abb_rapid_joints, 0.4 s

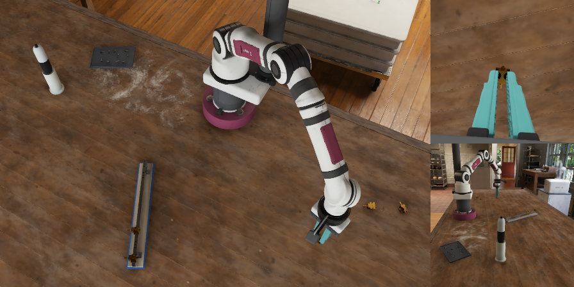R joints -55 54 73 -16 62 -126, 290 412 817, 0 1 -100, -28 -96 -1, 11. Camera 763 382 1848, -48 -27 -84, -49 87 -1
MoveAbsJ [-54.7,53.7,73.0,-15.8,61.6,-125.8], vmax, fine, tool0;
g_MoveTo 10.7;

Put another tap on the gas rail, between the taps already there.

MoveAbsJ [-44.5,48.5,83.2,-14.6,56.2,-90.9], vmax, fine, tool0;
g_MoveTo 0.0;
